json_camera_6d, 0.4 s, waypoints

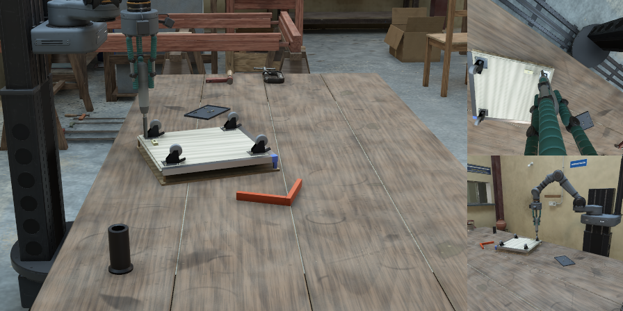R -251 -202 1936, 1 94 33, -96 -8 25, 33. Base. Camera 649, -1 -94 -33
{"arm": {"position": [-0.251, -0.202, 1.936], "rotation": [-0.264, 0.322, -0.909, -0.964, -0.083, 0.251], "gripper": 0.033}, "base": [0.000, 0.000, 0.000]}

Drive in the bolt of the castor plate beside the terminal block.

{"arm": {"position": [-0.252, -0.216, 1.931], "rotation": [-0.264, 0.322, -0.909, -0.965, -0.092, 0.247], "gripper": 0.019}, "base": [0.000, 0.000, 0.000]}
